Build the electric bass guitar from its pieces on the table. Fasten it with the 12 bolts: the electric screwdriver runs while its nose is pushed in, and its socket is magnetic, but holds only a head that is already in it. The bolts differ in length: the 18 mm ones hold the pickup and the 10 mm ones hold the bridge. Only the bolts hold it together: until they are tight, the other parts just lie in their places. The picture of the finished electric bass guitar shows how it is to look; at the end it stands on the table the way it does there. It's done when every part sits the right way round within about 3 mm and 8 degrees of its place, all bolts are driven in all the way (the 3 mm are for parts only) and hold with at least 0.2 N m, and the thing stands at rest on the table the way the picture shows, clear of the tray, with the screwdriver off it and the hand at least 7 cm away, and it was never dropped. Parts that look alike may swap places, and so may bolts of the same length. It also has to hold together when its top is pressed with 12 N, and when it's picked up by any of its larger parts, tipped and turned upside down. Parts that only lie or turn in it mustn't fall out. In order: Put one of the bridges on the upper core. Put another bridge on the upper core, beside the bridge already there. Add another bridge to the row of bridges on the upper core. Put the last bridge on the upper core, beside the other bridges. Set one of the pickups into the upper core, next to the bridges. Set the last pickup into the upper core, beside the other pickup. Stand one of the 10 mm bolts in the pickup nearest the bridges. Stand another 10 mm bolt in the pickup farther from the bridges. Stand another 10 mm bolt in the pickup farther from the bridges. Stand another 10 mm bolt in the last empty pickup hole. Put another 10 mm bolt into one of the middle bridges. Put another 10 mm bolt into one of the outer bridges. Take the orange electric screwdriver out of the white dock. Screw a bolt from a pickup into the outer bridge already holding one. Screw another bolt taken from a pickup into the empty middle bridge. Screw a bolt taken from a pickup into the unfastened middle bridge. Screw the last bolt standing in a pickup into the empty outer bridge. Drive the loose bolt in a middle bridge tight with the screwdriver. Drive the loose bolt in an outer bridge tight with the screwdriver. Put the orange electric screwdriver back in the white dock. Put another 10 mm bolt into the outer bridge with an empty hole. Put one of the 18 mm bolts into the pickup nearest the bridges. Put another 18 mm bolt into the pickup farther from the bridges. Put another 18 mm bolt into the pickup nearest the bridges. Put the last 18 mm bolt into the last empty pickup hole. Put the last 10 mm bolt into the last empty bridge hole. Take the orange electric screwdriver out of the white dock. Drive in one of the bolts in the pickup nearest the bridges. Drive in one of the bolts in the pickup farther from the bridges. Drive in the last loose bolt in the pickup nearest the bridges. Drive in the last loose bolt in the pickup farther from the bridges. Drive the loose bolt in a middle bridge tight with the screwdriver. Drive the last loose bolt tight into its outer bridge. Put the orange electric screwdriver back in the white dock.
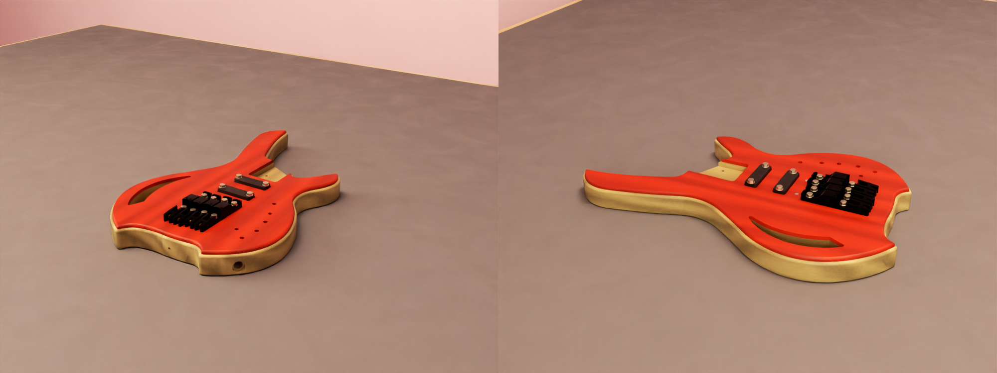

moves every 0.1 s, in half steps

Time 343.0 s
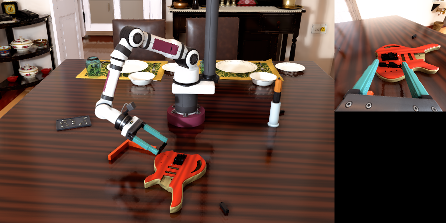C525 R492662517585540466458513410063

R527510488479486495500
R521512491483488496500
R517514494486492498500
R510514497490496499500
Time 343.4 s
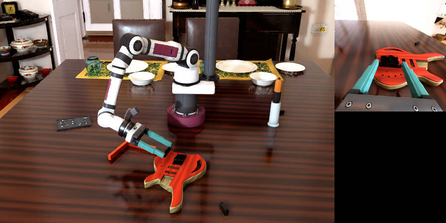C525 R496664515588534468465502406063

R506514499496498499500
hold
hold
hold
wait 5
